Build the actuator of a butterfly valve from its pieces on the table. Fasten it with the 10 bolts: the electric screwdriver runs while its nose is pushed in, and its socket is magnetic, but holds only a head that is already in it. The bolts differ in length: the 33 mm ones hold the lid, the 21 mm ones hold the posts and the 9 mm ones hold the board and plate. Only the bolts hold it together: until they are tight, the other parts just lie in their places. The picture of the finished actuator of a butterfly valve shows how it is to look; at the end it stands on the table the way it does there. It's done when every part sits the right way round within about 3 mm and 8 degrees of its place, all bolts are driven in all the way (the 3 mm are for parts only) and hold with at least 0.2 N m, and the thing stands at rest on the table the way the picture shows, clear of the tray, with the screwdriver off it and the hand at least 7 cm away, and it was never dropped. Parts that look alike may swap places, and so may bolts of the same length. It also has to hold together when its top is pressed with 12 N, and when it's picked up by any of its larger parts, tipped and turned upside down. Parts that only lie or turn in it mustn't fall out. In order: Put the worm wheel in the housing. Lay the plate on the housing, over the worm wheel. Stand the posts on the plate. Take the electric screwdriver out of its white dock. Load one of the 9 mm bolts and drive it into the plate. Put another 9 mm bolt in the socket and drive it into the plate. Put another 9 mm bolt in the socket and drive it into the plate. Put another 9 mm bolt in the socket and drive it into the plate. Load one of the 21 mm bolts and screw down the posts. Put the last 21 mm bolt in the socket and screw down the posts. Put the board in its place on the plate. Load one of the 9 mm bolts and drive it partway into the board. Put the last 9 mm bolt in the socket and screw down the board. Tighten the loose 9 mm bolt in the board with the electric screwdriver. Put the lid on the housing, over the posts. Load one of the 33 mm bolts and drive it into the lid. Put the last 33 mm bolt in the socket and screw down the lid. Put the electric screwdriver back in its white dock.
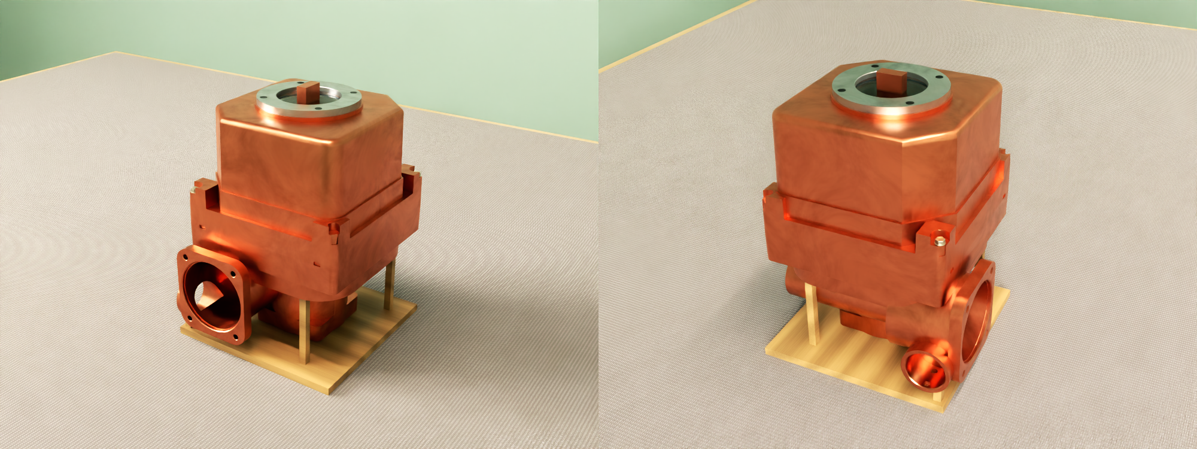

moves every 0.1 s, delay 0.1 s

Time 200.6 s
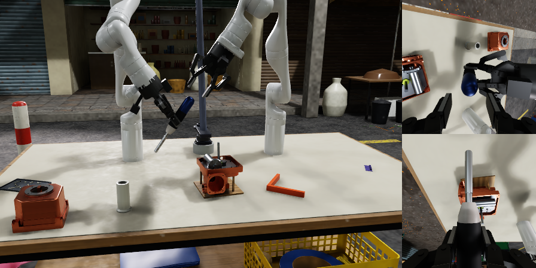C515 R477570525554583511483498599032e430464587 L496543529444582491419443486050e566468609

hold
hold
hold
hold
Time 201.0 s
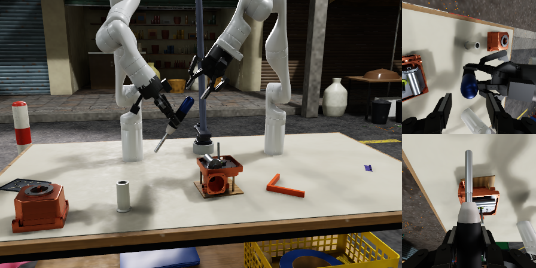C515 R477570525554583511483498599032e430464587 L495544529444582491419443486050e566468609

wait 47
L499501500
L496505499
L492510499
L488516499500500499500
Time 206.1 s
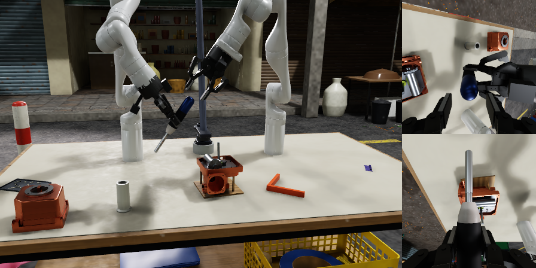C515 R477570525554583511483498599032e430464587 L494546529444582491419443486050e566468608

L486519498
L485522498e488505495
L486521498
L489516498
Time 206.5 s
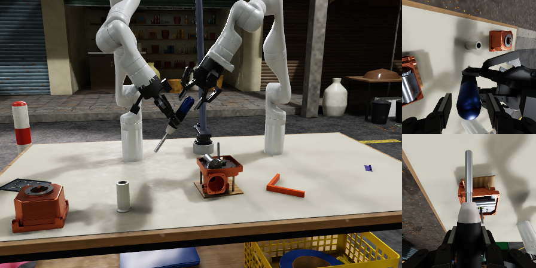C515 R477570525554583511483498599032e430464587 L487555528444583491419444486050e561471605

L492513498
L496506499
hold
L500500500
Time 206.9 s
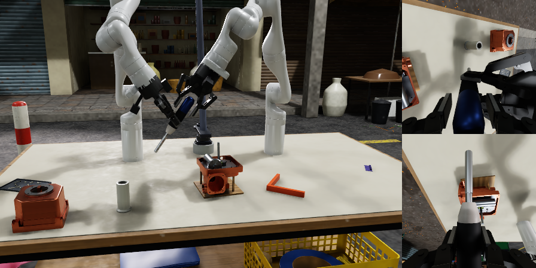C515 R477570525554583511483498599032e430464587 L485558528444583491419444486050e559472604

L500500500499499500460
L500500500499500500460
L500500500500500500460
L500500500500500500464
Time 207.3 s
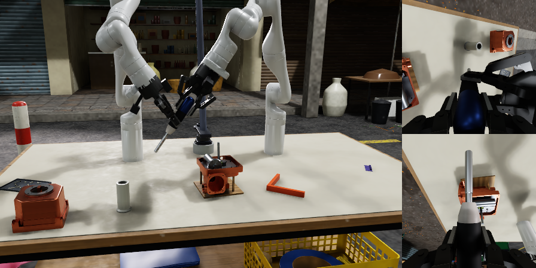C515 R477570525554583511483498599032e430464587 L485558528444582490419443486032e559472604

hold
hold
hold
hold
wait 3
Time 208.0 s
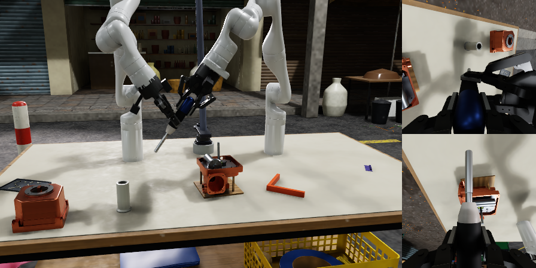C515 R477570525554583511483498599032e430464587 L485558528444582490419443486032e559471604

hold
hold
hold
hold
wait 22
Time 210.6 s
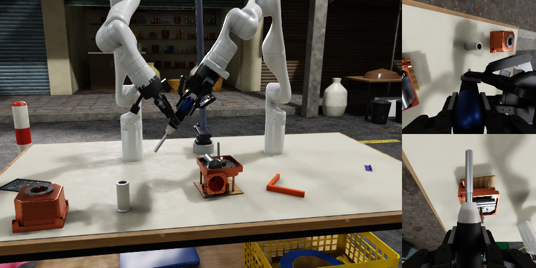C515 R477570525554583511483498599032e430464587 L485558528444582490419443486032e559471604

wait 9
R500500500500500500518
hold
hold
hold
R499499500
